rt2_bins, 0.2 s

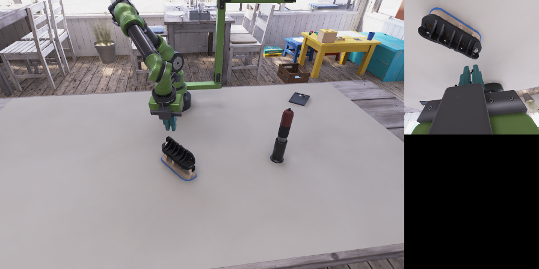R 379 -18 135, -25 8 -97, -25 -97 -1, 9. Camera 1067 -12 604, -80 11 -60, 13 99 1

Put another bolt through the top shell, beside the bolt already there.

0 146 120 129 132 141 71 254
